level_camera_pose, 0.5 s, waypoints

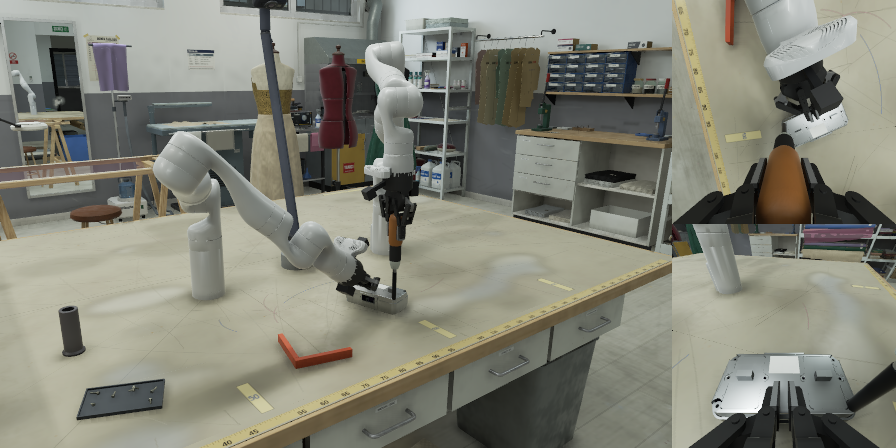R 88 532 1326, 49 57 66, 80 0 -60, 8. L 151 368 1290, 0 100 -1, -47 1 89, 36. Camera 599, 0 27 96, 100 0 0
R522633581549557566580500440008 L538592572500600499453501589036

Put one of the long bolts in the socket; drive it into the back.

R522635582549557566580500440009 L538593573500600499454501589020
